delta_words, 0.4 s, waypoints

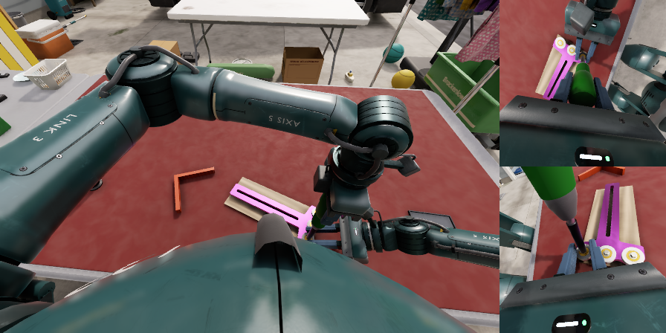R 158 523 192, -87 46 16, 18 0 98, 25. L 153 372 191, 0 100 1, -18 1 -98, 37. Base. Camera 1323, 0 78 63, 100 0 0

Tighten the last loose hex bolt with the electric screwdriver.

R right 1 down 5 tipright 1 L down 4 tipnear 1 close 23 B500500500
